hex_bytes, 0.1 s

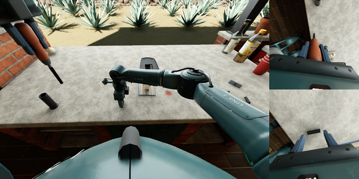R -75 494 370, 0 100 0, 9 0 100, 62. L -301 139 307, 0 100 0, 32 0 95, 34. Base. Camera 535, 0 73 68, 100 0 0

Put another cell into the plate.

8057F2833800800800700800800800800800800FFD800800800
